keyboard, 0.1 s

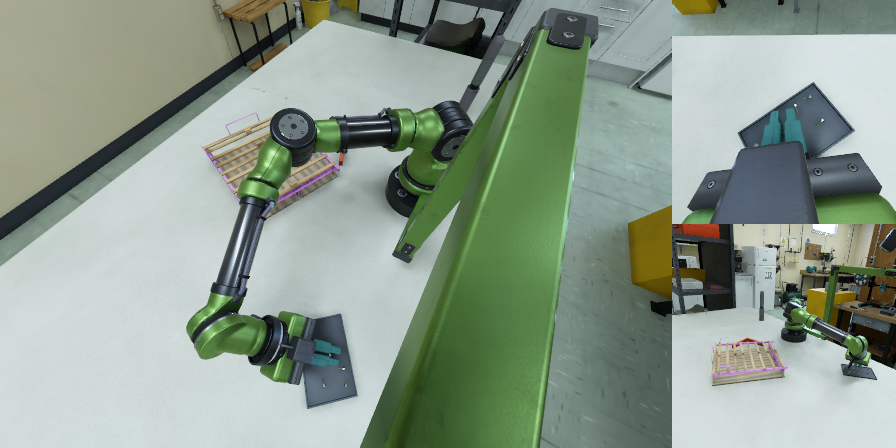R -12 489 -17, 68 71 -17, -24 0 -97, 8. Camera 528, 0 88 47, 100 0 0

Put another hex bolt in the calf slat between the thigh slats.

> f2
